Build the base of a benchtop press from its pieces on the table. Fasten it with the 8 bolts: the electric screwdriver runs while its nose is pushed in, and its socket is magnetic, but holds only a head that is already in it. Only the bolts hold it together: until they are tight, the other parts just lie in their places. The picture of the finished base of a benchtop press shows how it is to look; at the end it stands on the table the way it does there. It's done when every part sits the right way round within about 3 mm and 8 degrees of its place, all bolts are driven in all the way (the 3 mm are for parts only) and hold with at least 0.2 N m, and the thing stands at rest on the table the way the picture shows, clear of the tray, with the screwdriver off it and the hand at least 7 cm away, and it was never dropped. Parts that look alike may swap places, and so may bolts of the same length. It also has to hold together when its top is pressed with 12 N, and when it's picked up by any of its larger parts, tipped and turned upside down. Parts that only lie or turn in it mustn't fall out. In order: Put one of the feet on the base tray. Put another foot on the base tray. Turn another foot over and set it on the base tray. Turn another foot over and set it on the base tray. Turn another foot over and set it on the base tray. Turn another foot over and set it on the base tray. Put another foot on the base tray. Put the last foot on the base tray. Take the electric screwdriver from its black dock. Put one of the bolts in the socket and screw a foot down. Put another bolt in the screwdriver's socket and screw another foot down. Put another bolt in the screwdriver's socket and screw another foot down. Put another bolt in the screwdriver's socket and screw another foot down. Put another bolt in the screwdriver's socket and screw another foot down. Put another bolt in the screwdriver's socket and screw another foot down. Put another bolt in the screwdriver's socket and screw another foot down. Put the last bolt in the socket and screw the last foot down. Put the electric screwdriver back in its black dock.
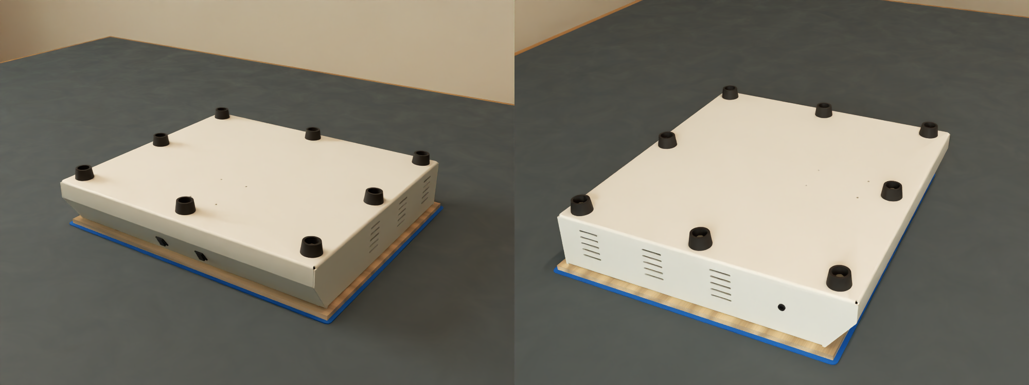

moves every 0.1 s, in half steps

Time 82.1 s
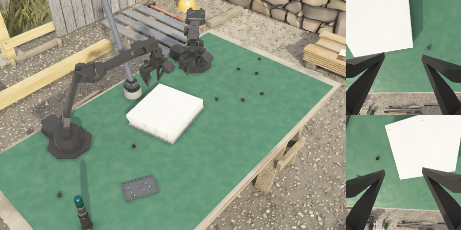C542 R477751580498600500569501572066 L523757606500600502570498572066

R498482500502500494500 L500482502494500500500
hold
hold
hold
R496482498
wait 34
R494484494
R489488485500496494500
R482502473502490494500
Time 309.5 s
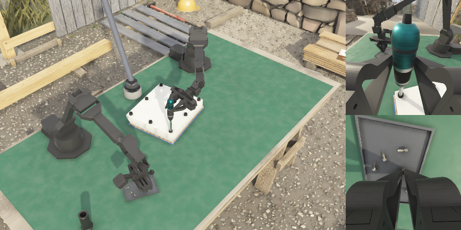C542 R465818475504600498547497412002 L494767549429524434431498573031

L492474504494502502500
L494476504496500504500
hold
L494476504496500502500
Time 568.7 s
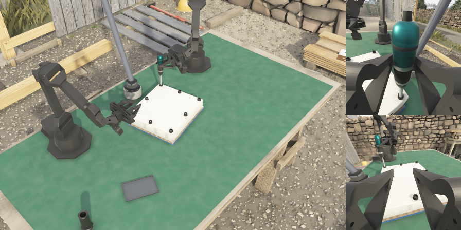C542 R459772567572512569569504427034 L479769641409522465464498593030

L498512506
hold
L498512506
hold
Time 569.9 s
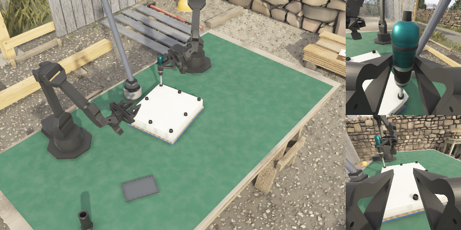C542 R458772567572512569569504427034 L480769641409522465464498593030

L498514508
hold
hold
hold
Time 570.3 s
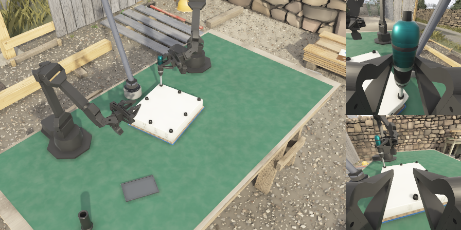C542 R458772567572512569569504427034 L480769641409522465464498593030

hold
hold
hold
hold
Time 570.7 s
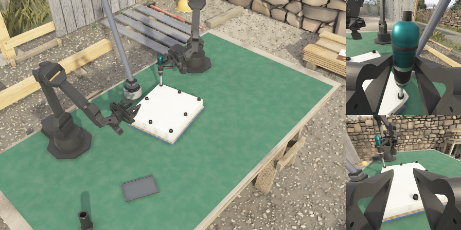C542 R458772567572512569569504427034 L480769641409522465464498593030

hold
hold
L498512506
hold
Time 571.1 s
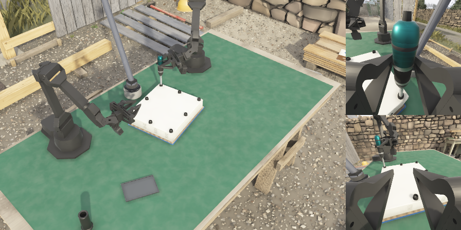C542 R458772567572512569569504427034 L480770641409522465464498593030

hold
hold
hold
hold
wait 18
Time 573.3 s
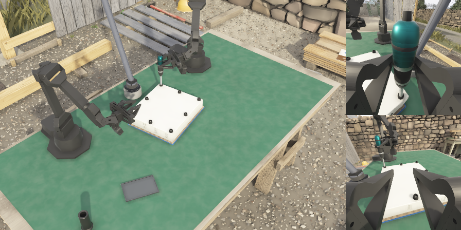C542 R458772567572512569569504427034 L480770641409522465464498593030

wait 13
R504492498500500498500
R516488499498498498500 L500504502500500498500
R532482500496494500526 L502498500
R562472502492492502500 L502488496498500500500
R586466507488488505500 L502478494496498502500
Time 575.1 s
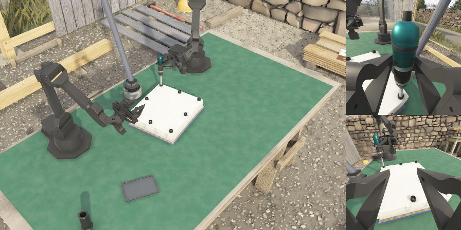C542 R463771566570515570570504429052 L480769641409522465463498593030

R609462514483488509500 L500470492494498502500
R623460519481488511500 L501460490492498504500
R627460529481490509500 L501454490490498505500
R620462537482490507500 L501442490
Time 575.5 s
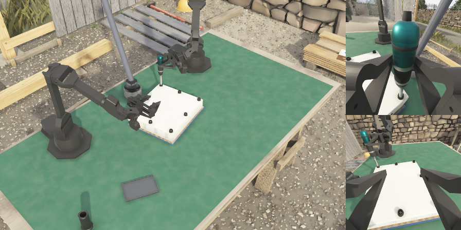C542 R481767569564527572574505433060 L480768641409522465463497593030

R602468546484492503500 L501428488486498507500
R579472547488494499500 L501420484484498507500
R556476541 L506414472484494505500
R536478530496498496500 L514414457486490505500
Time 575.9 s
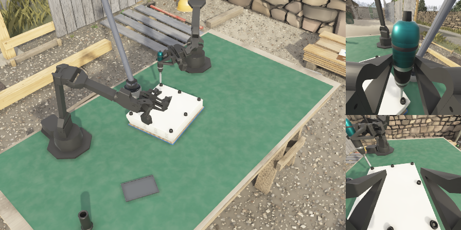C542 R493766576561533572576503435060 L480761639409519463462500593030

L526422427488484503500
R514478509 L538436400490478501500
L545454374494474500500
L550468361498474500500
